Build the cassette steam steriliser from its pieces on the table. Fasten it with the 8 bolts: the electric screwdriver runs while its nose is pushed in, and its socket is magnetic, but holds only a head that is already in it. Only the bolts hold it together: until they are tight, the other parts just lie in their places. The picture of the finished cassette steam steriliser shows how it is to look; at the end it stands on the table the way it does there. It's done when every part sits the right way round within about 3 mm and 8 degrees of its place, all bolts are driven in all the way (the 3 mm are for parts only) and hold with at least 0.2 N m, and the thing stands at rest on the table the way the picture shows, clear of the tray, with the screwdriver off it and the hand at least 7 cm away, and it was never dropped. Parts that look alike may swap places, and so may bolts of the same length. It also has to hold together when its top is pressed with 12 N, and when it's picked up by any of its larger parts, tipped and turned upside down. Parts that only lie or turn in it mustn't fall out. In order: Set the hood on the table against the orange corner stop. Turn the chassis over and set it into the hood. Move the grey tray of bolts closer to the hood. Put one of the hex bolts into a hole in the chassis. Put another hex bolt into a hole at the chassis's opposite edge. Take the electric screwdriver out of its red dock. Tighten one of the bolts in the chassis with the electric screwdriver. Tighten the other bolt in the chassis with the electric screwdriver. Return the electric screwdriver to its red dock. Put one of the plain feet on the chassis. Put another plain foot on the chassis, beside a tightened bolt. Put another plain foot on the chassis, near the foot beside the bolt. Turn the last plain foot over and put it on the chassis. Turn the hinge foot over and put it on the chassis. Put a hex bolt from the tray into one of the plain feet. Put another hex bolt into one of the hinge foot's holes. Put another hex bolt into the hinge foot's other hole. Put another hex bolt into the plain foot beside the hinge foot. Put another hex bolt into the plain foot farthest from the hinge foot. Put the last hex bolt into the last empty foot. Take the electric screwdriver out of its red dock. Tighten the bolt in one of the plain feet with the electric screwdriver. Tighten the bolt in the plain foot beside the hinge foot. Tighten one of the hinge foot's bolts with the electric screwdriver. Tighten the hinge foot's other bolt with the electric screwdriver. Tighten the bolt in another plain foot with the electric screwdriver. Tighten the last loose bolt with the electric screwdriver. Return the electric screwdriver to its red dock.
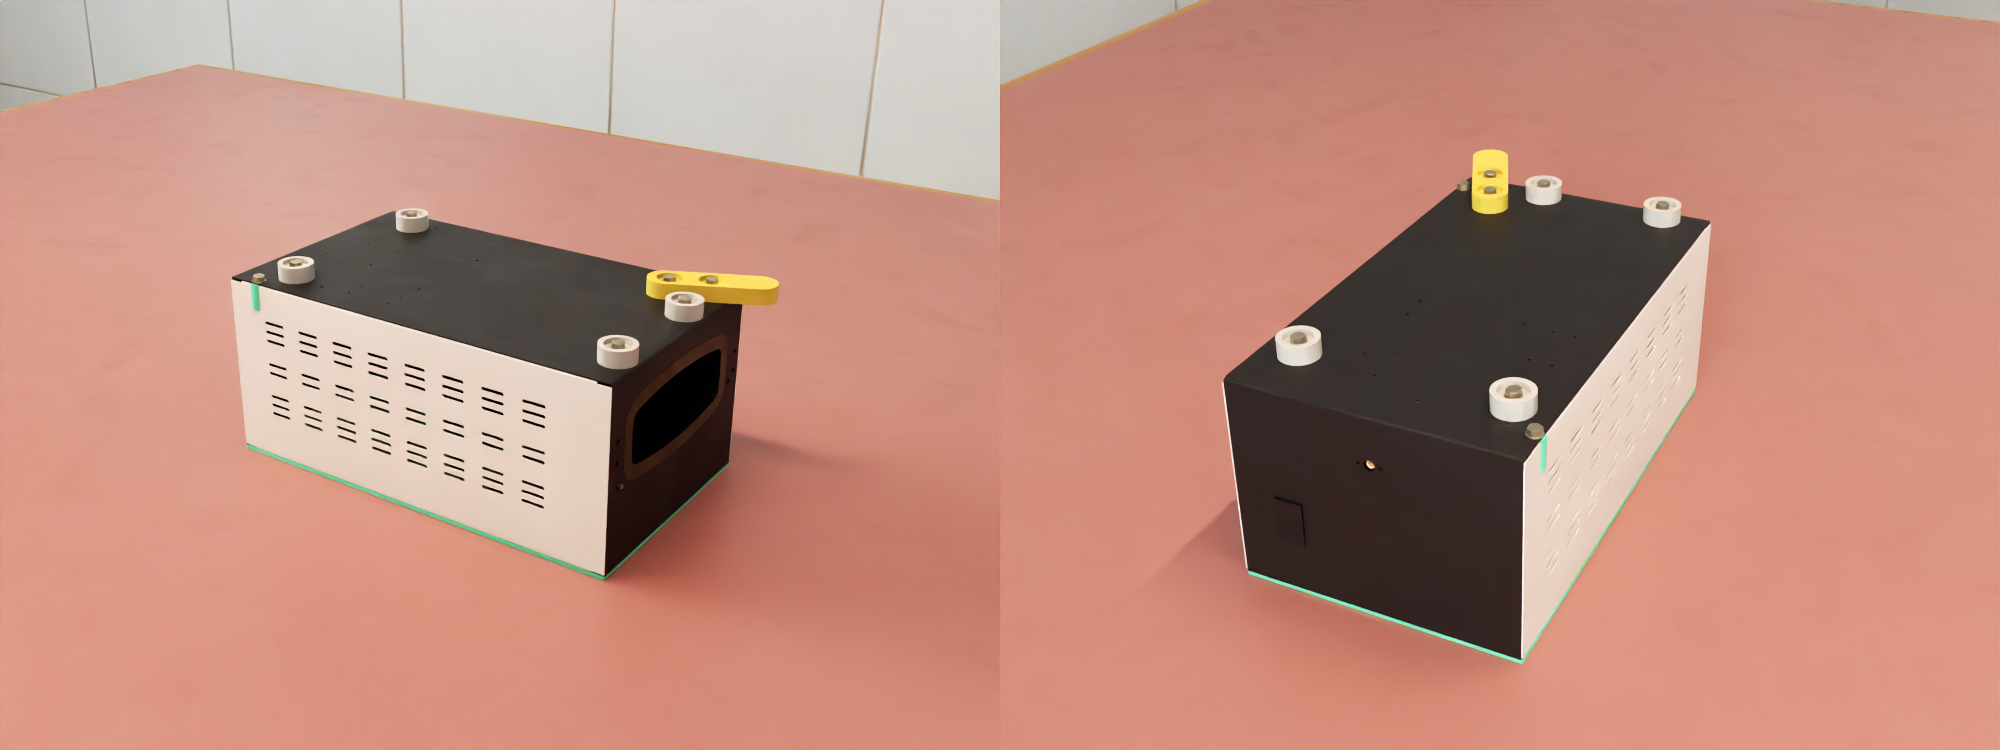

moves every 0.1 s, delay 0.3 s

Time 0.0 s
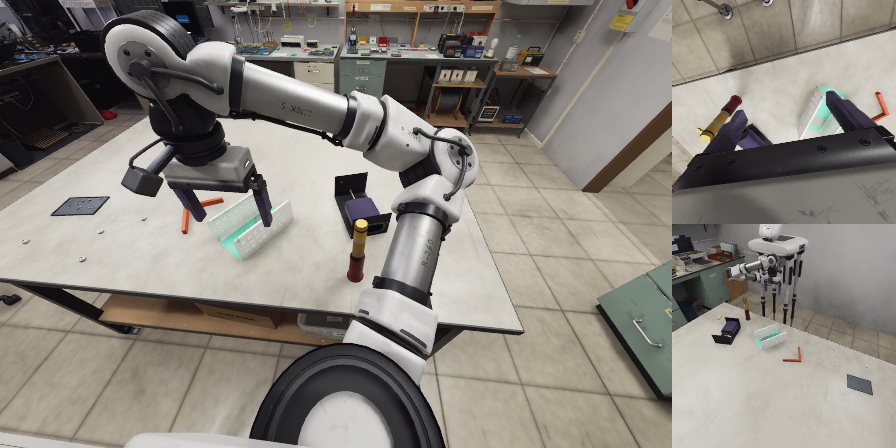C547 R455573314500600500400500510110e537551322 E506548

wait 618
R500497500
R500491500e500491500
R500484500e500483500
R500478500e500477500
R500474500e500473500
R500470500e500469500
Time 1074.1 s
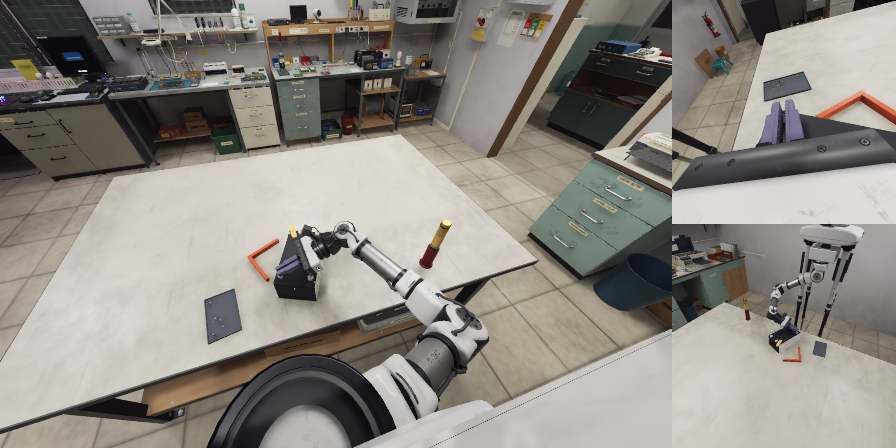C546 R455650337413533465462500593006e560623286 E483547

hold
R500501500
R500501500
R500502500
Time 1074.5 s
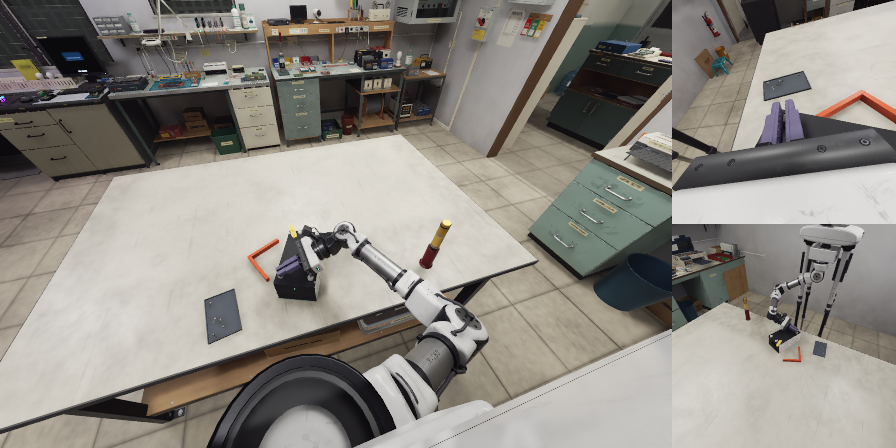C546 R455651337413533465462500593006e560623286 E483547

hold
R500501500
R500501500
R500501500
R500501500
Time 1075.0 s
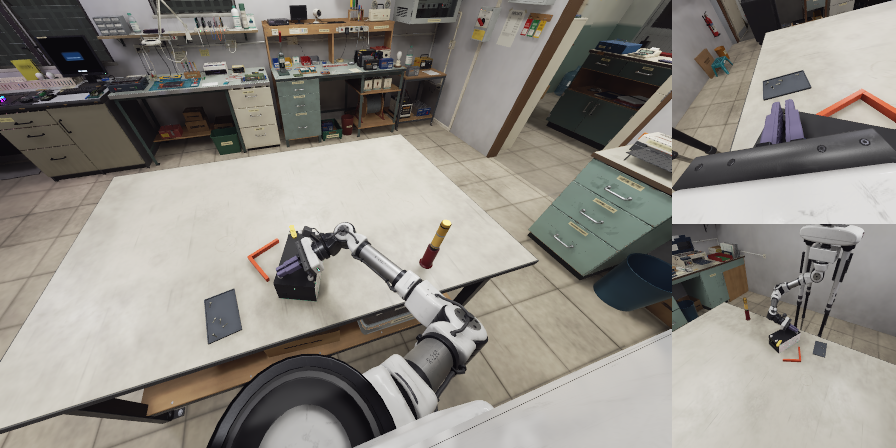C546 R455651337413533465462500593006e560623286 E483547

hold
hold
hold
Re494512495
hold
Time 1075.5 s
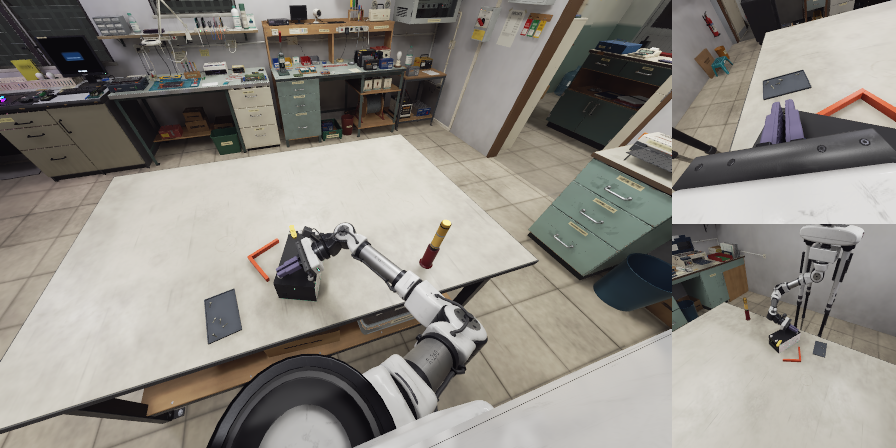C546 R455652337413533465462500593006e559624286 E483547

hold
hold
hold
hold
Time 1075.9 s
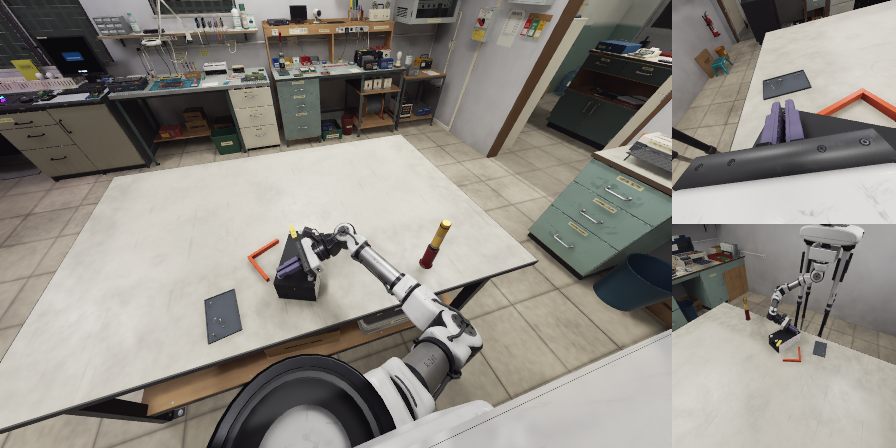C546 R455652337413533465462500593006e558627284 E483547

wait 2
R500501500
hold
R500502500
hold
R501501500
hold
R500502501
hold
R500501501
R499501500
hold
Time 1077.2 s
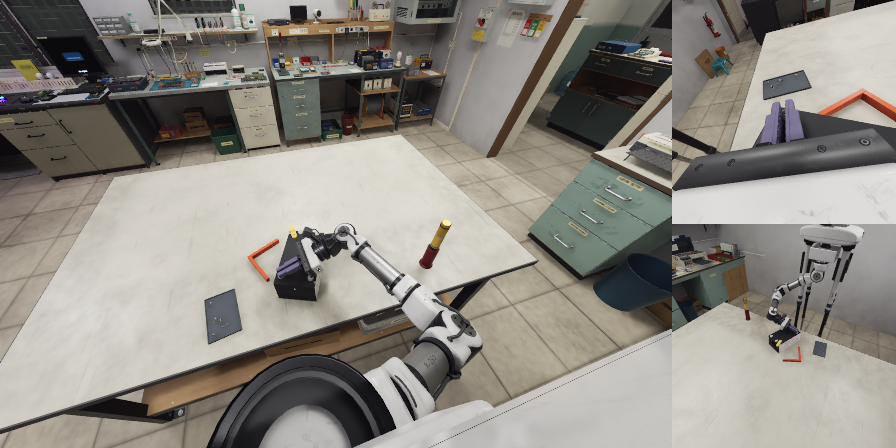C546 R455652337413533464462500593006e558627284 E483547

R500501500500500500500
hold
hold
hold
R500502500
hold
R500501500
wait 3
Re495509497
hold
hold
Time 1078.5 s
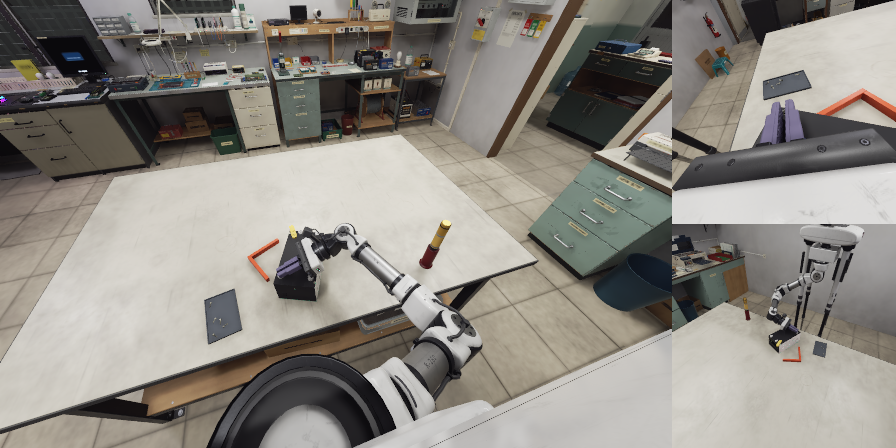C546 R455652337412533465462500593006e558627284 E483547

hold
hold
R500501500500500500517
hold
R500500500
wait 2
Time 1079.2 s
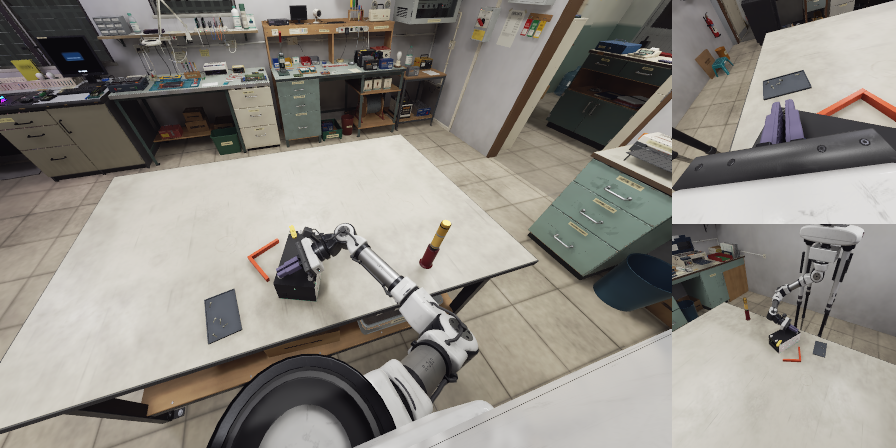C546 R455652337412533465462499593006e557629283 E483547

hold
hold
hold
hold
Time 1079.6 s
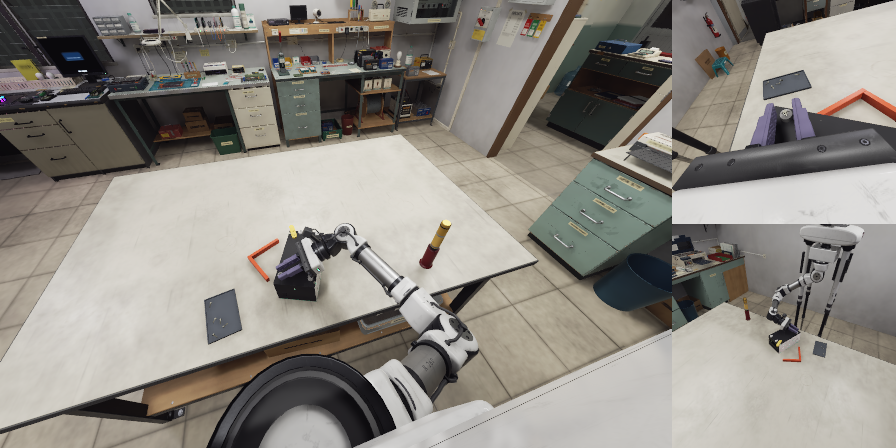C546 R455652337412533465462500593023e557629283 E483547

hold
hold
hold
hold
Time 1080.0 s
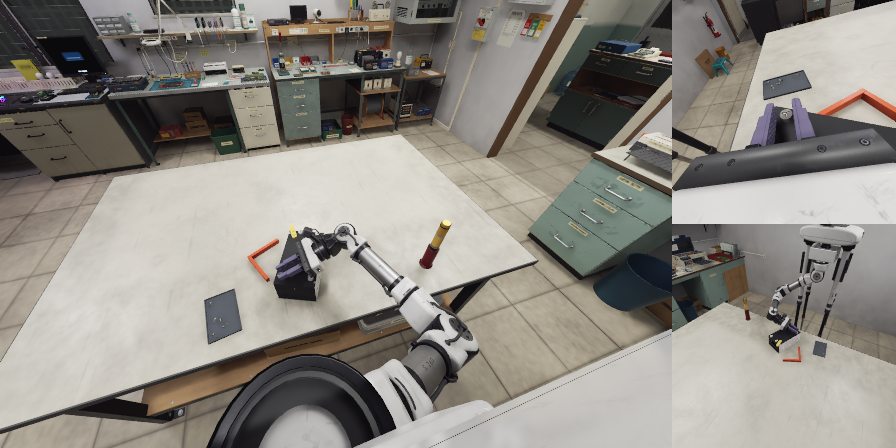C546 R455652337412533465462500593023e557629283 E483547

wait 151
R500499500
R500497500
R500494500
R500491500500500499500
R496489498502499497500
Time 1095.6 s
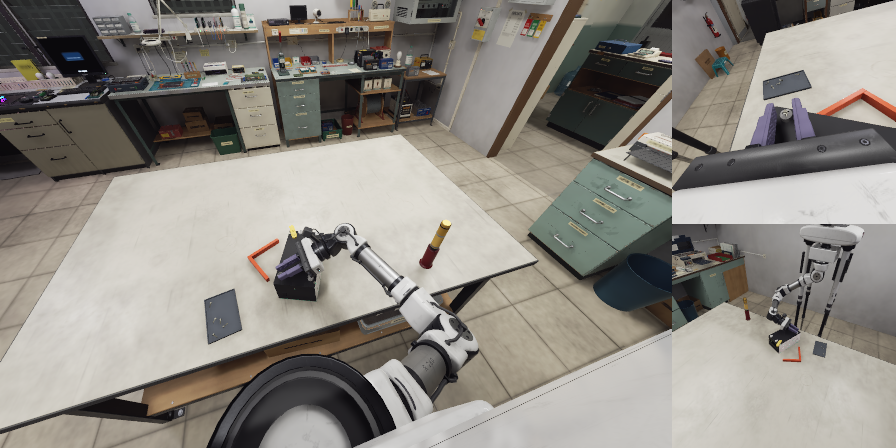C546 R455652337412533465462500593023e557629283 E483547

R492489494504498495487
R484493488507496490500
R477498483511494485500
R470503479515492480500
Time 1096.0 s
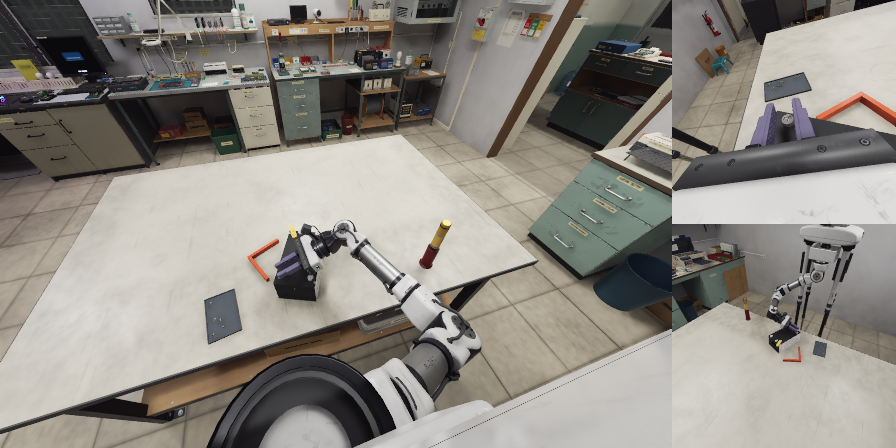C546 R454648337414536464461499592023e558626285 E483547

R467507477516491477500
R466511476517491477500
R466514476518491477500
R468516477518491476500
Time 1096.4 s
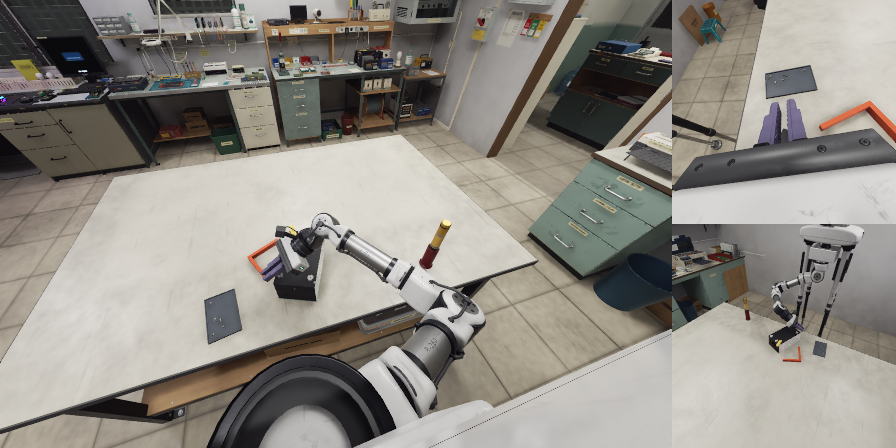C546 R443647329430562465451494587010e557611299 E483547

R469518478517491476500
R472523480517491477500e429470543
R474526482517491477500
R479527486516492479500
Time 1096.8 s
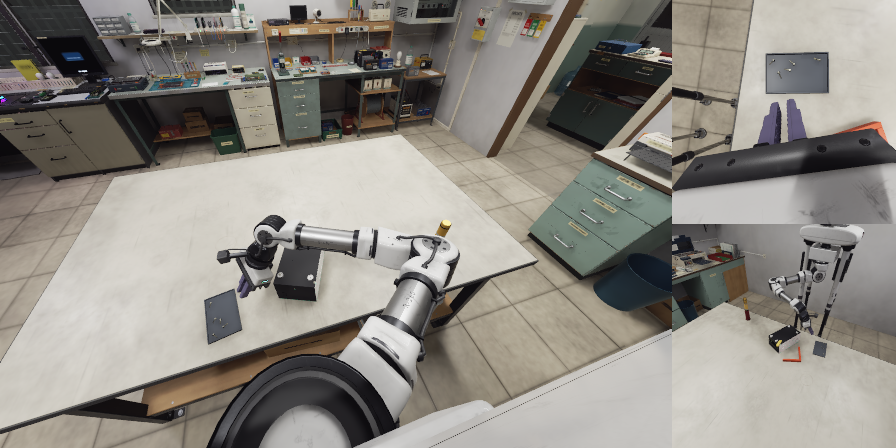C546 R429654319461589478437492577010e537592321 E483547

R483527490515493481500
R489521494511495486500
R494514496507497491500
R499507498
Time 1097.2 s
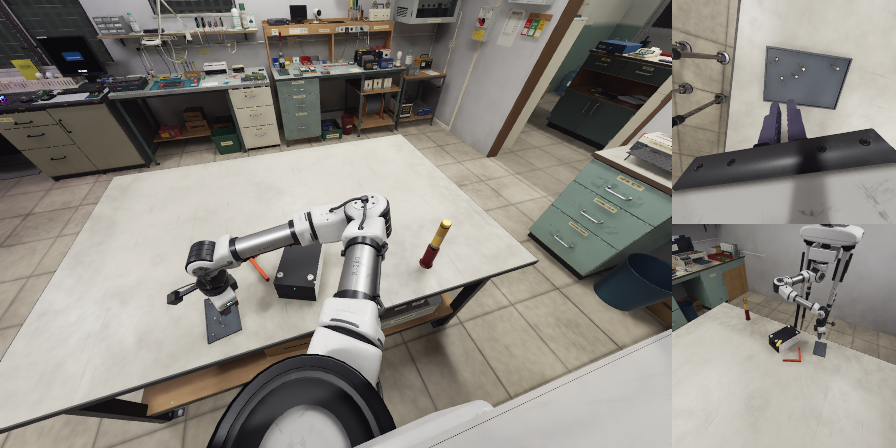C546 R419665312494600498426497567010e504584332 E483547

R500502500501499499500
hold
R500500500500500500500
hold
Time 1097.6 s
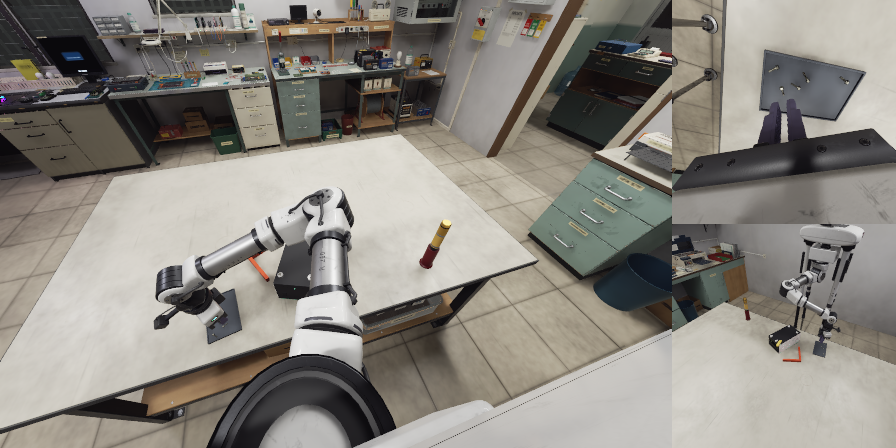C546 R416670310505600507423500564010e495584333 E483547

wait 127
R499501499
R497504497
R496508494
R494512492
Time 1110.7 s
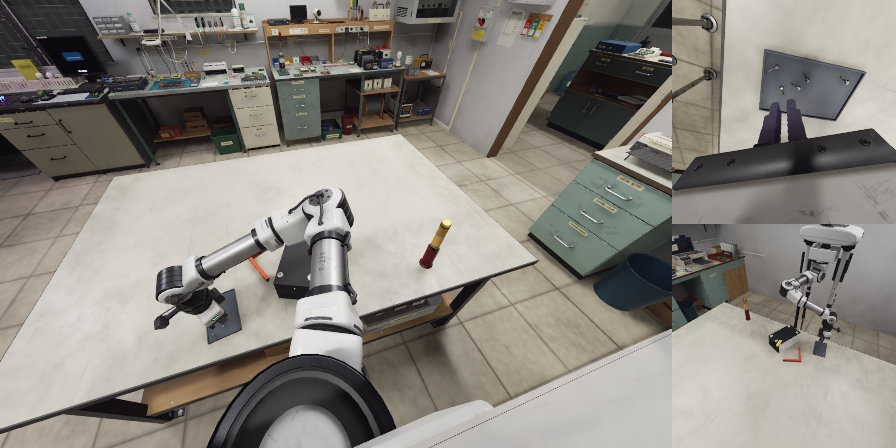C546 R416670310505600507423499564010e495584333 E483547

R493514492
R495514494
R498512497
R499509499
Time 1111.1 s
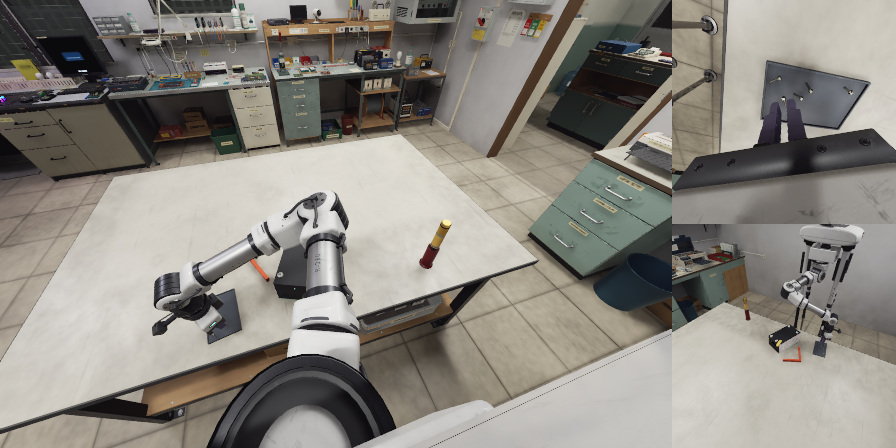C546 R414675307505600507423500564010e491587333 E483547

R499506500
R500504500
hold
hold
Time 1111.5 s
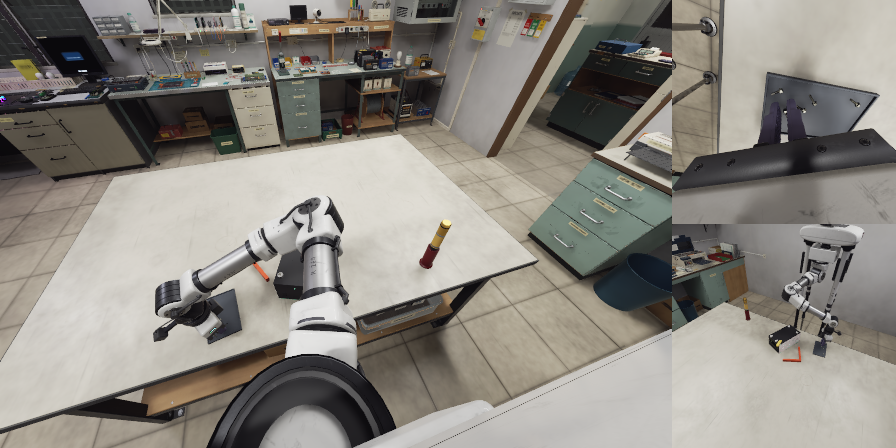C546 R413679306505600507423500564010e489589332 E483547

hold
hold
hold
hold
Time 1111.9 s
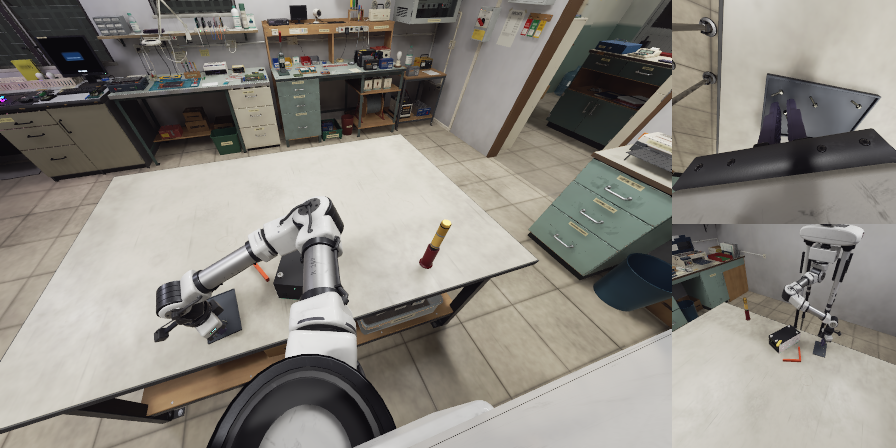C546 R413679306505600507423500564010e489590332 E483547

hold
hold
hold
R500501501500500500490
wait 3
R500501500
hold
hold
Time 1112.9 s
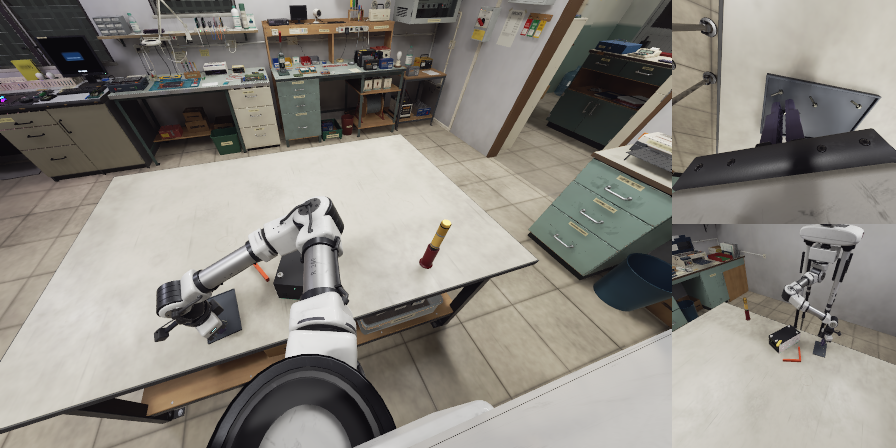C546 R413679306505600507423500564006e490590332 E483547

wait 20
R500500500
R500497500
R500493500
R501488502499500501500
R503482505497501503500
R507477510495502507500
R512473518492504511500e553497497
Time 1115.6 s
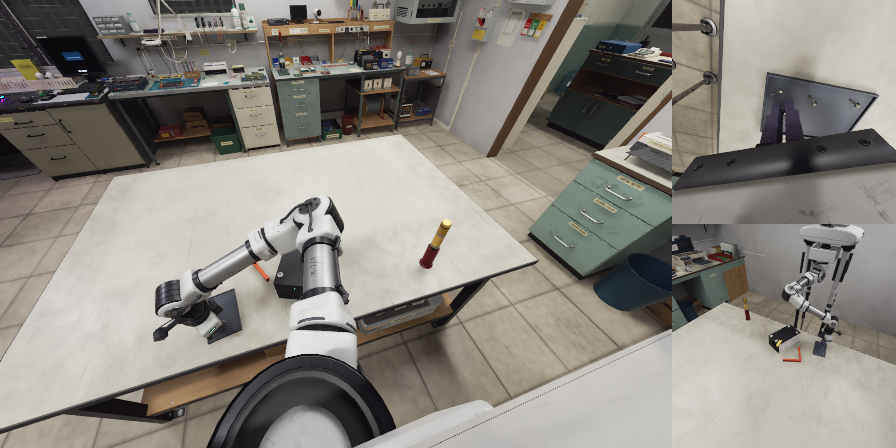C546 R413677306505600507423500564006e491588332 E483547

R517471525489506515500
R522472531487506517500
R525475534486506518500
R526479537486507519500
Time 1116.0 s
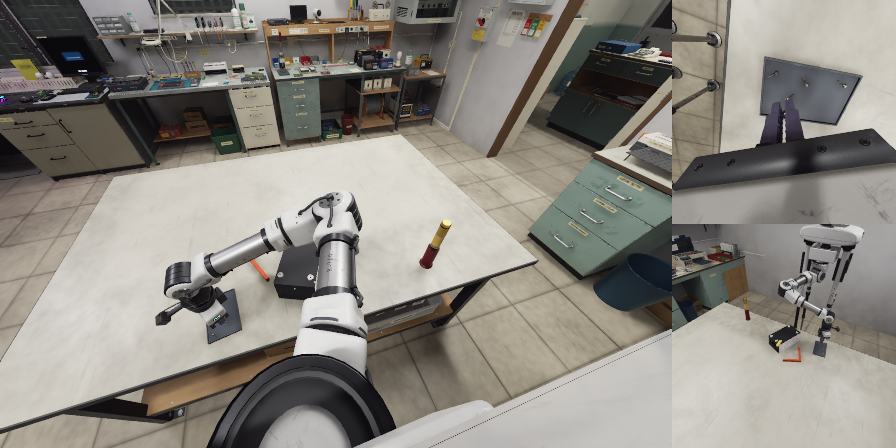C546 R417667312493600498426496567006e511586331 E483547

R527482539486507519500
R528484540486507519500
R528486541487507518500
R528488541487506518500
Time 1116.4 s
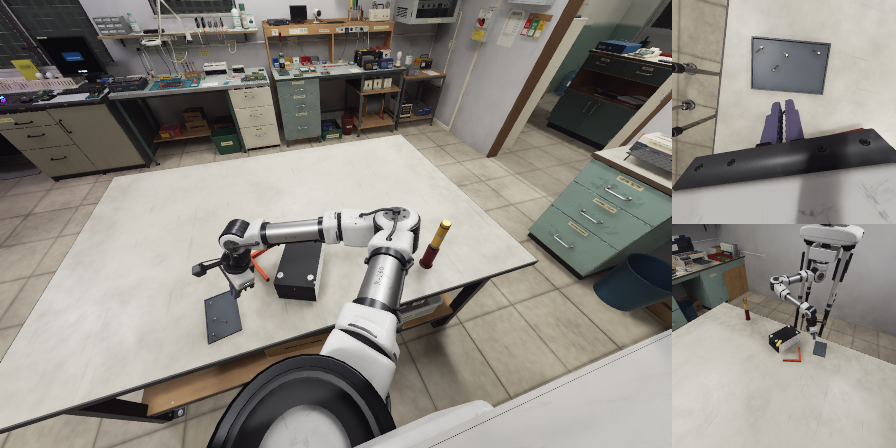C546 R428657327465592480435491575006e539593320 E483547

R529490541486506519500
R530491542486507519500
R530493543487507518500
R529494543487507518500
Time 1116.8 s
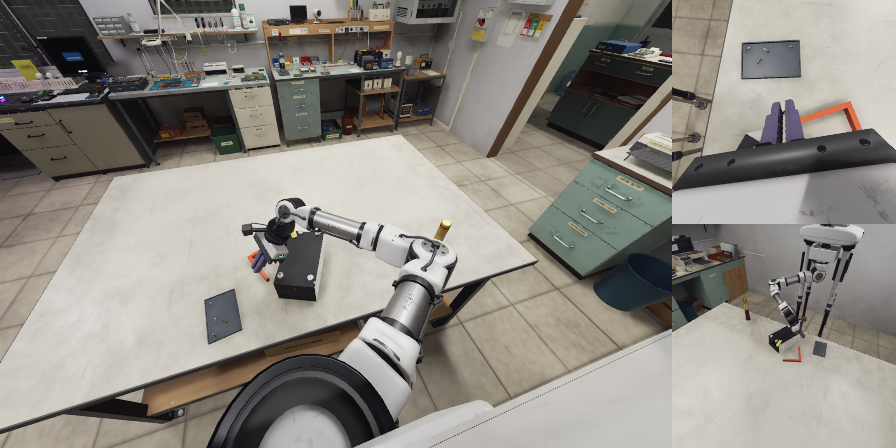C546 R440651345440573468445491583006e548606309 E483547

R528495541487506518500
R526496537488505516500
R521498531490505513500
R514499521493504509500
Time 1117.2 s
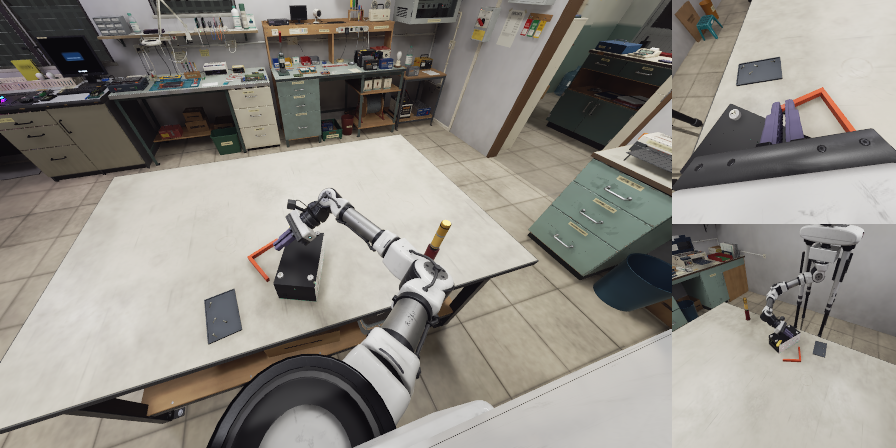C546 R453647364419546463456495590006e544616308 E483547

R508500512496502505500
R503500505
hold
R499500500
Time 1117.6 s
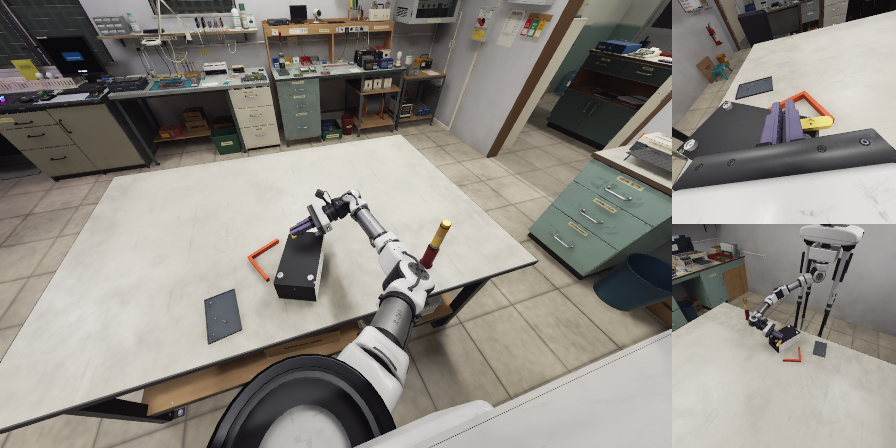C546 R461646375410526464462500593006e538618311 E483547

hold
hold
hold
hold
hold
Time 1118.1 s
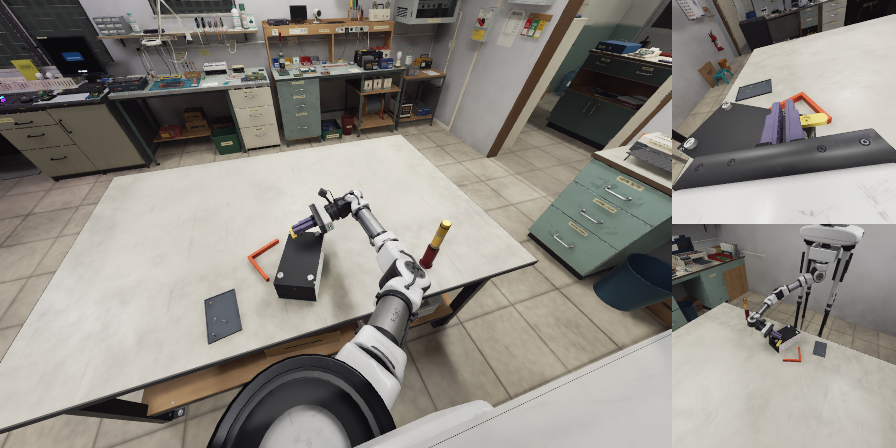C546 R462646376410525463462500593006e538618311 E483547

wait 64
R499500501
R498501504
R497502508
R495503512
R494504513
R495505510
R497505506
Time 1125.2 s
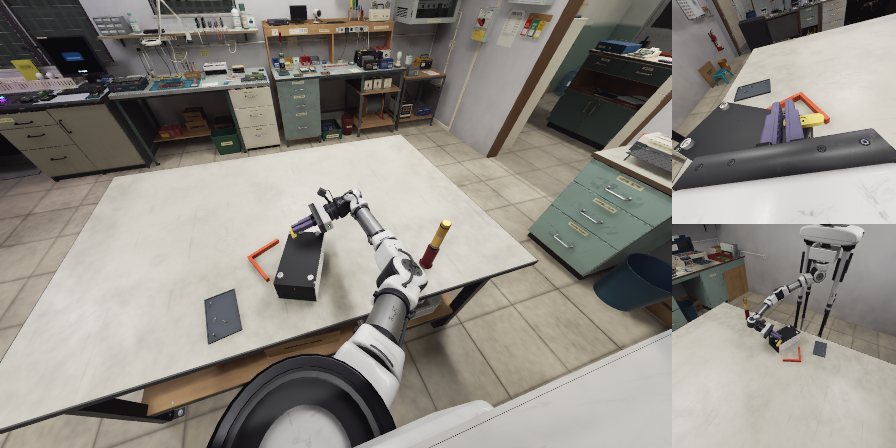C546 R461647379410525463462500593006e534617314 E483547

R499504503
R500502501
hold
hold
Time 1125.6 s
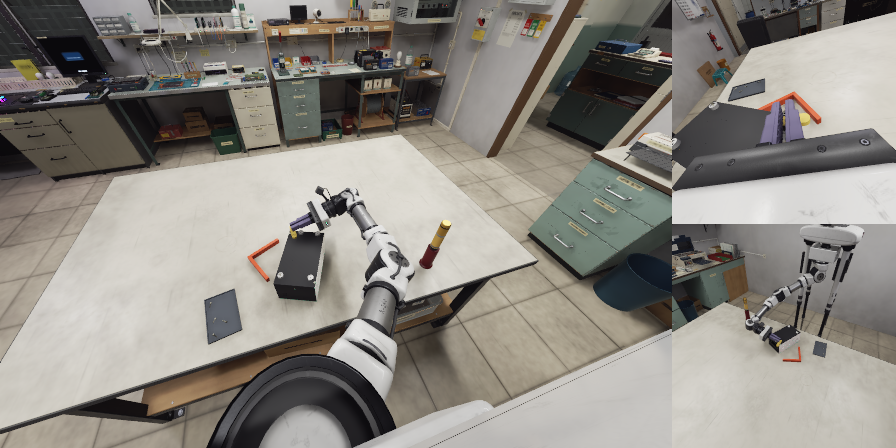C546 R459649382410525463462500593006e529616317 E483547

hold
R500501500
hold
R500500500
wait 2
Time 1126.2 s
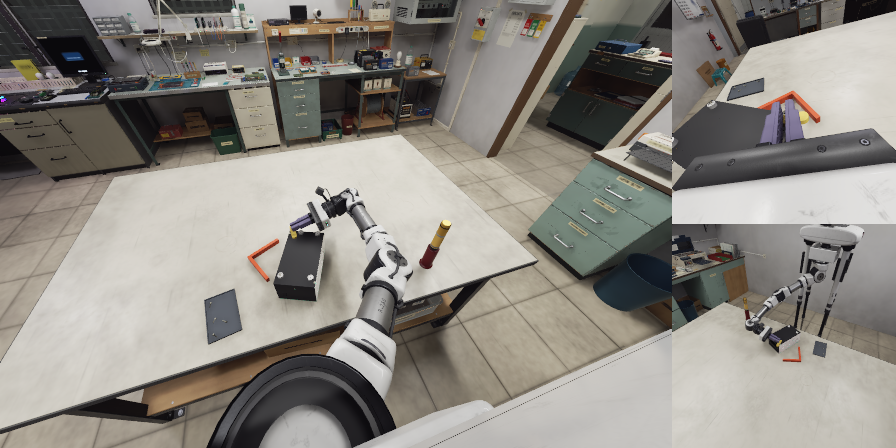C546 R459650382410525463462500593006e529616317 E483547

hold
R500501500
hold
R500502500
R499502500
R499502500
R500502500
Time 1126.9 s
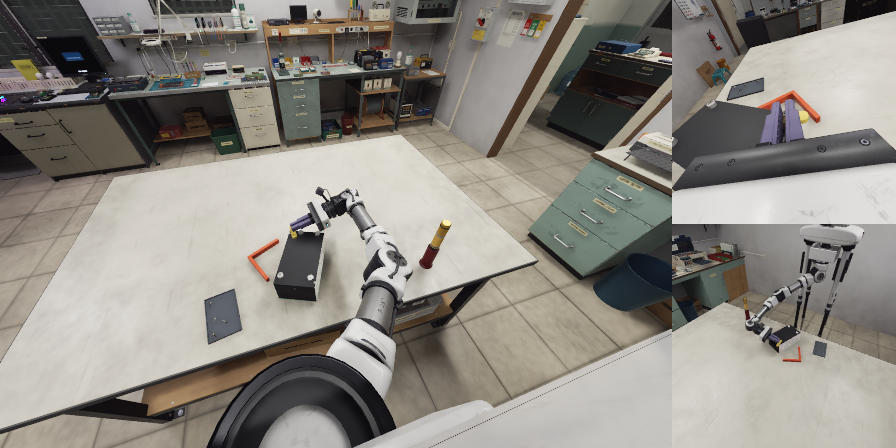C546 R459650382410525463462500593006e529616317 E483547

R501501500
R501501500
hold
R500502500
